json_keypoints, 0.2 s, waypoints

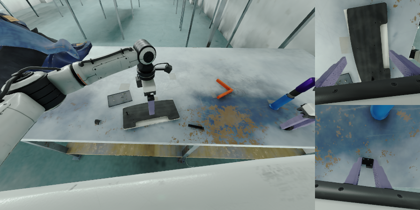R 301 -711 19, 0 0 -100, -23 -97 0, 33. L 483 -1 95, 0 0 -100, -99 -11 0, 128. Base. Head -6 54. Camera 143 -8 528, 59 -6 -81, -10 -99 0
{"right": {"points": [301.5, -710.9, 138.7, 307.5, -685.1, 18.8, 295.4, -736.2, 18.7]}, "left": {"points": [482.8, -0.8, 215.5, 409.2, -9.3, 95.5, 556.3, 7.4, 95.5]}, "base": [0.0, 0.0, 0.000], "head": [-0.105, 0.942]}

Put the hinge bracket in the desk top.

{"right": {"points": [301.5, -710.9, 139.7, 306.4, -689.9, 19.8, 296.5, -731.6, 19.7]}, "left": {"points": [482.9, 0.2, 215.5, 409.3, -8.3, 95.5, 556.4, 8.5, 95.4]}}
